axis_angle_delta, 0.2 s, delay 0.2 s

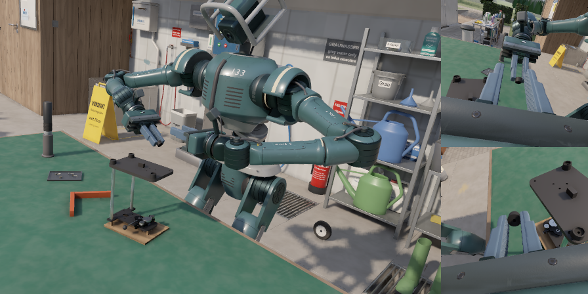R 350 -32 997, -1 89 -47, 100 1 0, 17. L 379 96 1070, 0 -100 0, -100 0 -1, 30. Base. Camera 1056 824 1348, -73 -62 -30, -67 73 13

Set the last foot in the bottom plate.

right position: 2.7 -0.6 6.3; rotation: 1.00 -0.01 -0.02 22.2; gripper: 1.4
left position: 0.0 -3.8 0.0
base: 0.0 0.0 0.0
